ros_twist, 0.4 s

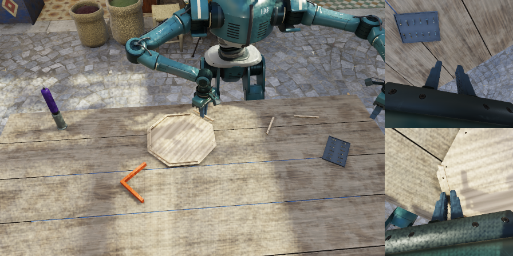R 326 -210 77, 1 1 -100, 72 -70 0, 8. L 493 487 184, 0 -1 -100, -64 77 0, 30. Base. Camera 1288 -352 1064, -66 6 -75, 9 100 0

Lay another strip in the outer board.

right_twist: {linear: {x: -0.056, y: -0.022, z: -0.073}, angular: {x: 0.00, y: 0.00, z: 0.00}}
right_gripper: {position: 0.000}
left_twist: {linear: {x: 0.000, y: 0.000, z: 0.000}, angular: {x: 0.00, y: 0.00, z: 0.00}}
left_gripper: {position: 0.030}
cmd_vel: {linear: {x: 0.000, y: 0.000}, angular: {z: 0.000}}
